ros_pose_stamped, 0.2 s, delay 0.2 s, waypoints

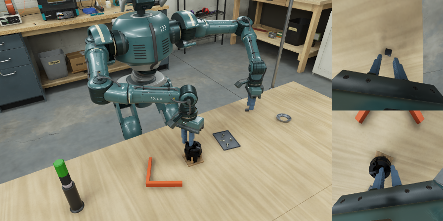R 502 -40 86, 0 0 -100, -87 -49 0, 18. L 373 412 30, 0 0 -100, -88 48 0, 32. Base. Camera 1119 -418 721, -75 35 -56, 46 89 -5
right_pose: {position: {x: 0.5020, y: -0.0403, z: 0.0856}, orientation: {x: 0.864, y: -0.504, z: -0.001, w: 0.000}}
right_gripper: {position: 0.0179}
left_pose: {position: {x: 0.3729, y: 0.4115, z: 0.0299}, orientation: {x: 0.509, y: -0.861, z: 0.000, w: 0.000}}
left_gripper: {position: 0.0318}
base: {forward: 0.0000, left: 0.0000, turn_left: 0.000}

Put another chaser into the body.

right_pose: {position: {x: 0.5047, y: -0.0394, z: 0.0796}, orientation: {x: 0.864, y: -0.504, z: -0.001, w: 0.000}}
right_gripper: {position: 0.0087}
left_pose: {position: {x: 0.3731, y: 0.4118, z: 0.0307}, orientation: {x: 0.509, y: -0.861, z: 0.000, w: 0.001}}
base: {forward: -0.0004, left: 0.0000, turn_left: 0.000}
